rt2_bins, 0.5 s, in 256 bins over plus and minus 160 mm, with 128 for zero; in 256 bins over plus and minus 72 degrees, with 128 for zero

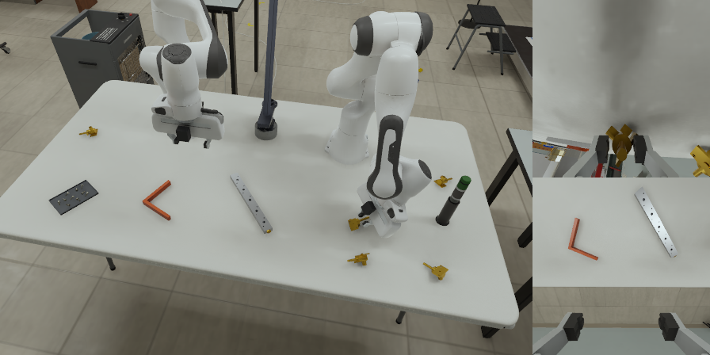R 506 -133 350, 0 0 -100, 0 100 0, 80. L 428 430 31, 10 -48 -87, 88 46 -15, 26. Camera 1295 226 1075, -69 -12 -72, -19 98 2

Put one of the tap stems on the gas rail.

0 128 128 128 128 128 128 0 128 128 128 128 128 128 255
